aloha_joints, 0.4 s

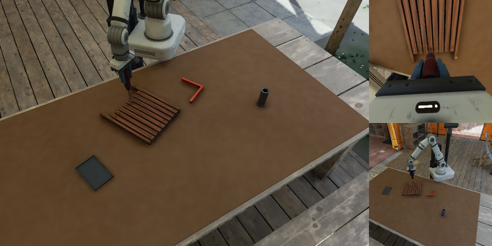R joints 90 20 117 0 43 -72, 62 -449 962, 0 1 -100, -30 -95 -1, 34. Torso joints 495. Base. Camera 571 -1311 1849, -16 60 -78, 96 27 1
[1.568, 0.343, 2.046, 0.003, 0.755, -1.263, 0.31, 0.495, 0.000, 0.000, 0.000]

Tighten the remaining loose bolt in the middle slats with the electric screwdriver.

[1.581, 0.354, 2.060, 0.002, 0.730, -1.275, 0.00, 0.495, 0.000, 0.000, 0.000]
